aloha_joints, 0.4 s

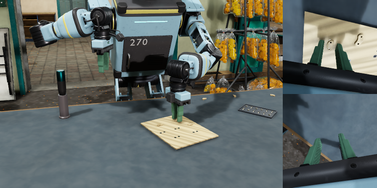R joints 101 56 -62 117 89 -107 -1, 442 -279 222, 0 0 -100, 87 -50 0, 39. L joints 87 1 -66 62 53 -95 -21, 562 3 24, 0 2 -100, 96 27 1, 26. Torso joints 411. Base. Camera 1618 -414 513, -92 23 -32, 24 97 0
[1.511, 0.021, -1.158, 1.083, 0.919, -1.651, -0.373, 0.24, 1.759, 0.984, -1.089, 2.049, 1.554, -1.866, -0.023, 0.35, 0.411, 0.000, 0.000, 0.000]

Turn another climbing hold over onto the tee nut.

[1.541, 0.033, -1.134, 1.132, 0.939, -1.712, -0.354, 0.24, 1.759, 0.984, -1.089, 2.050, 1.554, -1.866, -0.023, 0.35, 0.411, 0.000, 0.000, 0.000]
